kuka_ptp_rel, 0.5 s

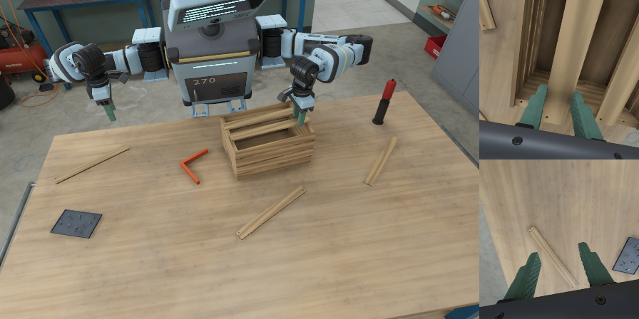R joints 125 83 -63 128 111 -114 -49, 340 -388 267, -1 -1 -100, 99 15 -1, 52. L joints 127 63 -84 126 99 -98 -18, 409 278 183, -1 0 -100, -99 -16 1, 33. Torso joints 352. Base. Camera 1275 -36 931, -68 7 -73, 14 99 -4

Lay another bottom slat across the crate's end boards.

L: PTP_REL {A1 -1.04, A2 -0.68, A3 -0.78, A4 0.53, A5 -2.01, A6 0.40, A7 0.92}
L: GRIP(0.0)
